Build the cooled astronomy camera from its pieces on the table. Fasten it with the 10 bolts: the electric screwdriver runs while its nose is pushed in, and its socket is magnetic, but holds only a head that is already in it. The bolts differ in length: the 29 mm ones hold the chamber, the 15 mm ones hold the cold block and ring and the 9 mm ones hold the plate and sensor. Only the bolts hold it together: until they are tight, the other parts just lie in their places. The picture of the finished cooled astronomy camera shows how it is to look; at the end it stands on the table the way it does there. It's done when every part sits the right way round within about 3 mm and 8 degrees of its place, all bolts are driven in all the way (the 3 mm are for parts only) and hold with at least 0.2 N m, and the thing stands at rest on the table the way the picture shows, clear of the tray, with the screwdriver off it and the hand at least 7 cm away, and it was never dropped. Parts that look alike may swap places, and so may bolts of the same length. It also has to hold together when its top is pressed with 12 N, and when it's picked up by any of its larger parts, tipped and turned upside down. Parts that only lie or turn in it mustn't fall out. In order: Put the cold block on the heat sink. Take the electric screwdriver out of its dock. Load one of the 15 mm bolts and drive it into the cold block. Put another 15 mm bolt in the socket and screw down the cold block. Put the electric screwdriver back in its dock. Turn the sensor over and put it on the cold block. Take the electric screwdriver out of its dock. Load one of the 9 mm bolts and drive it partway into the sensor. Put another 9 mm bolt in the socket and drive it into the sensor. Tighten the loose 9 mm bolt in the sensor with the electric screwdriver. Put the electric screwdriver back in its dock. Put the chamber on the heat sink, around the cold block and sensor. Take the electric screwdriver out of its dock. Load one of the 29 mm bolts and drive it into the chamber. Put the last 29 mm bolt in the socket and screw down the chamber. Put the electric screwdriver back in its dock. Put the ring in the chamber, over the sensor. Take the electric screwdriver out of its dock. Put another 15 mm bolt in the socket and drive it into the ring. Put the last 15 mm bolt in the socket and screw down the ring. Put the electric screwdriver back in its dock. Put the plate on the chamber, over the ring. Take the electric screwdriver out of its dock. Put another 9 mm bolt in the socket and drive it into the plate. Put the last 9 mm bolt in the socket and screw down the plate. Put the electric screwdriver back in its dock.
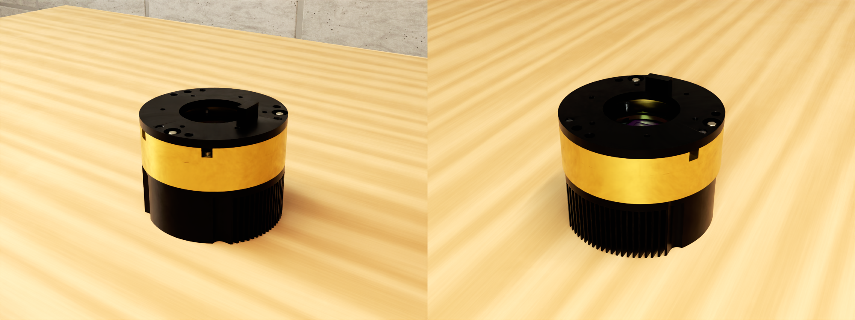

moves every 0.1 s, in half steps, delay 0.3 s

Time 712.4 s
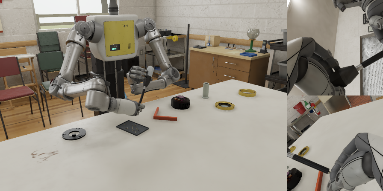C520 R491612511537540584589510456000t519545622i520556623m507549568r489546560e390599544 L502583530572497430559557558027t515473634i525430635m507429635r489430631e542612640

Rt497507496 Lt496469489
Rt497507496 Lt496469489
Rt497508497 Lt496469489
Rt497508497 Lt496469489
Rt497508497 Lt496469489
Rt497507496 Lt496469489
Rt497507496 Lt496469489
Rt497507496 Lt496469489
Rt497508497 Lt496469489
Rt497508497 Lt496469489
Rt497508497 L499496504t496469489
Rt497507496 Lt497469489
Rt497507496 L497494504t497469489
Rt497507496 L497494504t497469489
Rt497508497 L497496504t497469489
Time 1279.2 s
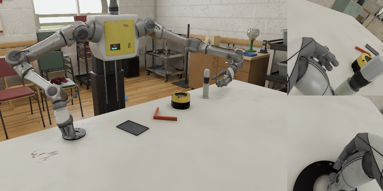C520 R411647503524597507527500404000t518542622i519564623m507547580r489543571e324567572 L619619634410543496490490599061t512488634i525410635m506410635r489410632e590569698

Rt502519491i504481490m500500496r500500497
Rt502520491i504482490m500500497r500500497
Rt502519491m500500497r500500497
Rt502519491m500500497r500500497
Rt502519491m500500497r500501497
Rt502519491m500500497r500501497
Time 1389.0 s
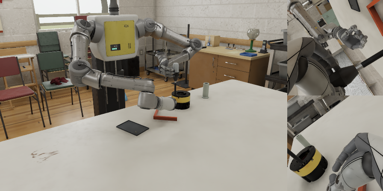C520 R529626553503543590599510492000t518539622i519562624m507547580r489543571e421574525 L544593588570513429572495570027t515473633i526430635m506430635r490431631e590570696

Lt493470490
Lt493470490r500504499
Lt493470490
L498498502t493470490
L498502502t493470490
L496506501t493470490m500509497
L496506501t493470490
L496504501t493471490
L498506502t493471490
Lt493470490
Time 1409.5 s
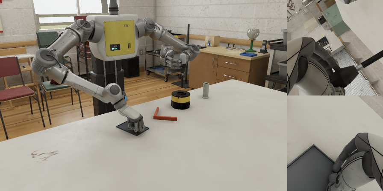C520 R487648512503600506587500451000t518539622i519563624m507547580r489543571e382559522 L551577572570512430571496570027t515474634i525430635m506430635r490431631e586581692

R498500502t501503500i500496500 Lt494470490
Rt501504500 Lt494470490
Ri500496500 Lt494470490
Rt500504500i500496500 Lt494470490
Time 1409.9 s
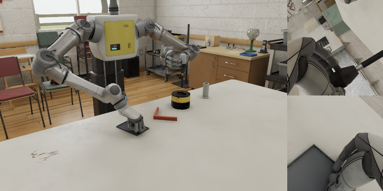C520 R487648512503600506587500451000t518540622i519562624m507547580r489543571e382560522 L551577572570512430571496570027t515474634i526430635m507430635r489431632e586581692

R500500502t500501500i500499500 Lt494470490
Rt500504499i501496499m499500499r500501498 Lt494470490
Rt500507498i501493497m500500496r500500497 Lt494470490
Rt500508497i501493496r500500497 Lt494470490
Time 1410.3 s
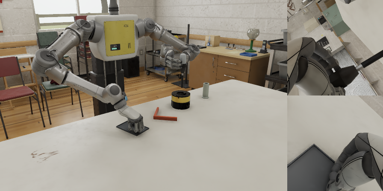C520 R487648512503600506587500451000t519544622i519557624m507547580r489543571e382560522 L551577572570512430571496570027t515474634i526430635m507430635r489431632e586581692

R498500502t501508497i501493497m500500497r500500497 Lt494470490
Rt500508497m500500497r500500497 Lt494470490
Rt500508497m500500497r500500497 Lt494470490
Rt500508497m500500497r500501497 Lt494470490
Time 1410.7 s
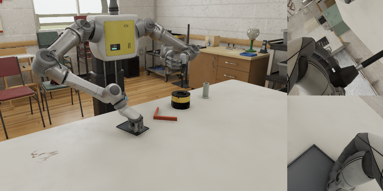C520 R487648512503600506587500451000t519544622i520556623m507547576r489543568e382560522 L551577572570512430571496570027t515474634i526430635m507430635r489431632e586581692

Rt500508497m500500497r500501497 Lt494470490
Rt500507497m500500497r500501497 Lt494470490
Rt500507497m500500497r500501497 Lt494469490
Rt500508496m500501497e477566531 Lt494469490
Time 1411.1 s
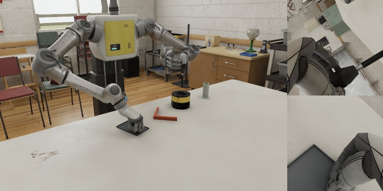C520 R487648512503600506587500451000t519545622i520556623m507547573r489544565e382560522 L551577572570512430571496570027t515474634i526430635m507430635r489431632e586581692

Rt500508497r500501498 Lt494470490
Rt500508497r500501499 Lt494470490
Rt500508497m500501499 Lt494470490
Rt500508496 Lt494470490
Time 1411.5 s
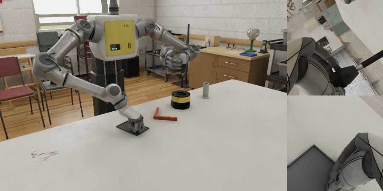C520 R487648512503600507587501451000t519544622i520556623m507548569r489545561e379567526 L551577572570512430571496570027t515474634i526430635m507430635r489431632e586581692

Rt500508496 Lt494470490
R498496500t500508496 Lt494470490
R500488500t500508497 Lt494470490
R500480502500502500500t500508497 Lt494470490
R499476504502506500500t500508496 Lt494470490
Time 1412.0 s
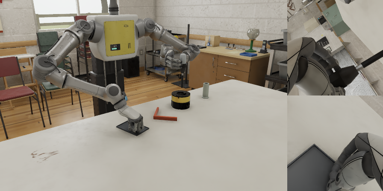C520 R486648512503600506587500451000t519544622i520556623m507549568r489546560e379567526 L551577572570512430571496570027t515474634i526430635m507430635r489431632e586581692

R499476506502512502500t500508496 Lt494470490
R497484508503520505500t500508496 Lt494470490
R495490509503528505500t500508496 Lt494470490
R494496511503534505500t500508496 Lt494470490
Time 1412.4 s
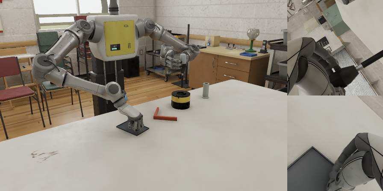C520 R486645512503600507586501449000t519545623i520556624m507549568r489546560e379566525 L551577572570512430571496570027t515474634i526430635m507430635r489431632e586581692

R496498512503536507500t500508496 Lt494470490
R496500514501536506500t500508496 Lt494470490
R496498514501536504500t500508496e517524505 Lt494470490
R494498515500536502500t500508496 Lt494470490
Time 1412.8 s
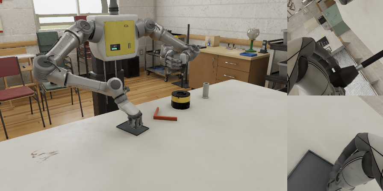C520 R485643514502600510572505431000t519545623i520556624m507549568r489546560e380570527 L551577572570512430571496570027t515474634i526430635m507430635r489431632e586581692

R494500513498536502500t500508496 Lt494470490
R494500513496538501500t500508496 Lt494469490
R496500516496538499500t500508496 Lt495469490
R496500516494536499500t500508496e522530512 Lt495470490
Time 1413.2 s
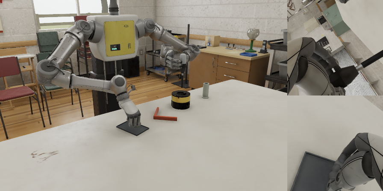C520 R485643516502599510554508416000t519545623i520556623m507549568r489546560e382574528 L551577572570512430571496570027t515474634i526430635m507430635r489431632e586581691

R494500515494536499500t500508496 Lt495470490
R494502513494532497500t500508496 Lt495470490
R494506511494526497500t500508496 Lt495470490
R497508508494518499500t500508496 Lt495470490
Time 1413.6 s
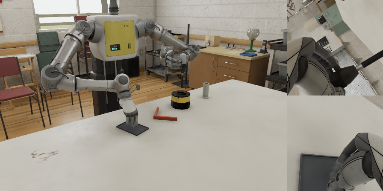C520 R484643518505600507529505405000t519545622i520556623m507549568r489546560e385581531 L551577572570512430571496570027t515474634i526430635m507430635r489431632e586581691

R497514506496512499500t500508496 Lt495470490
R498516502t500508496 Lt495470490
R500516502t500508496 Lt495470490
R500512502t500508496 Lt495470490
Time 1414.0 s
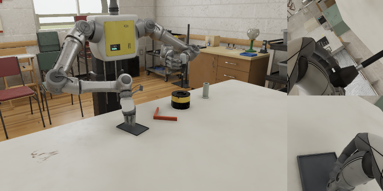C520 R483644520508600501509501400000t519545622i520556623m507549568r489546560e389588535 L551577572570512430571496570027t515474634i526430635m507430635r489431632e586581692

R500508502t500508496 Lt495470490
Rt500508496 Lt495470490
R498500502t500508497 Lt495470490
Rt500508497i501494497 Lt495470490
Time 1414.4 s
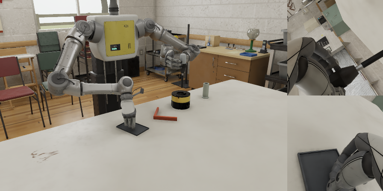C520 R483648520508600501508500400000t519545622i520556623m507549568r489546560e389590536 L551577572570512430571496570027t515474634i526430635m507430635r489431632e586581692

Rt500508497 Lt495469490
Rt500508496 Lt495469490
Rt500508496 Lt495470490
Rt500508496 Lt495470490
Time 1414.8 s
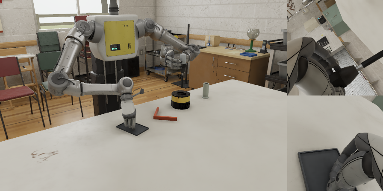C520 R483648520508600501508500400000t519545622i520556623m507549568r489546560e389590536 L551577573570512430571496570027t515474634i526430635m507430635r489431632e586581692

Rt500508497 Lt495470490
Rt500508497 Lt495469490
Rt500508497 Lt495469490
Rt500508496 Lt495470490
Rt500508496 Lt495470490
Rt500507497 Lt495470490
Rt500504499i501497499 Lt495469490
Rt500500501i500500501 Lt495469490
Rt500499500i500501500 Lt495470490
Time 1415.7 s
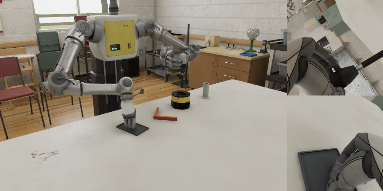C520 R483648520508600501508500400000t519545622i520556623m507549568r489546560e389590536 L551577572570512430571496570027t515474634i526430635m507430635r489431632e586581692

Lt495470490
Rt500498500i500502500 Lt495470490
Rt500498500i500503500 Lt495469490
Rt499494500i499507500m500500501r500500501 Lt495469490
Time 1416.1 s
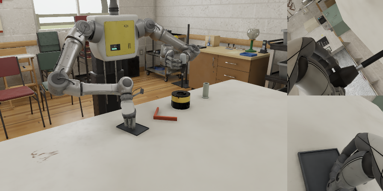C520 R483648520508600501508500400000t519544623i520556623m507549568r489546560e389590536 L551577572570512430571496570027t515474634i526430635m507430635r489431632e586581692

Rt499494500i498507501m500499506r500498505 Lt495469490
Rt499494500i498506501r500497507 Lt495470490
Ri499504501m500500506r500497507 Lt495470490
Rt500500499m499501504r500499506 Lt495470490
